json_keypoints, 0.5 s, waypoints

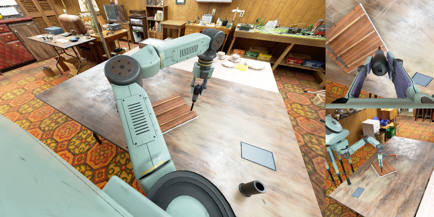R 743 99 965, 0 0 -100, 42 -91 0, 36. Base. Head 28 47. Camera 226 38 1338, 60 32 -73, 47 -88 0
{"arm": {"points": [742.5, 99.2, 1085.2, 731.0, 124.2, 965.1, 754.2, 73.6, 965.3]}, "base": [0.0, 0.0, 0.000], "head": [0.492, 0.822]}

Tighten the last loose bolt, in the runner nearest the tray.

{"arm": {"points": [742.2, 98.7, 1083.6, 738.1, 107.4, 963.6, 746.4, 89.2, 963.7]}, "base": [0.0, 0.1, 0.000], "head": [0.493, 0.822]}
